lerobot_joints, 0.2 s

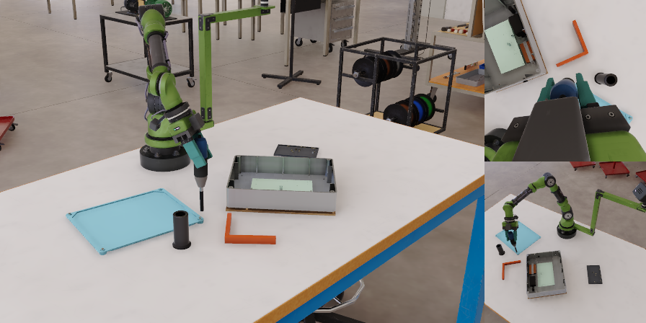R joints 49 18 15 100 10 62 -96, 414 -192 192, 41 23 -88, 50 -87 0, 42. Camera 1523 -1155 803, -65 65 -39, 71 71 0
{"j1.pos": 49.2, "j2.pos": 17.8, "j3.pos": 15.1, "j4.pos": 100.3, "j5.pos": 9.6, "j6.pos": 62.2, "j7.pos": -96.4, "grip.pos": 44}

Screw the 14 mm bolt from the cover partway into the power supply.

{"j1.pos": 49.5, "j2.pos": 18.1, "j3.pos": 15.1, "j4.pos": 101.0, "j5.pos": 10.2, "j6.pos": 61.4, "j7.pos": -96.8, "grip.pos": 2}
